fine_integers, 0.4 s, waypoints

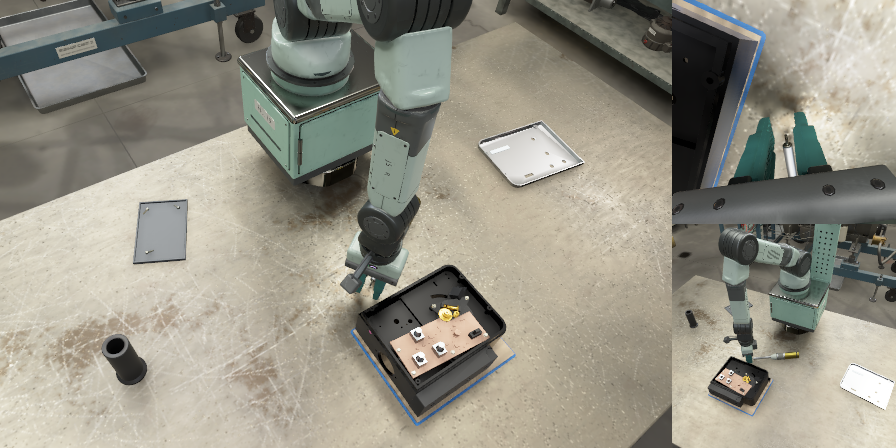R 352 -120 24, 0 0 -100, -85 -52 0, 24. Camera 662 -489 829, -46 40 -80, 57 82 8
35166,-11986,2376,-27401,15321,-41,2357

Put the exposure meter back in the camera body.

35352,-11678,5440,-26990,16030,-50,2357
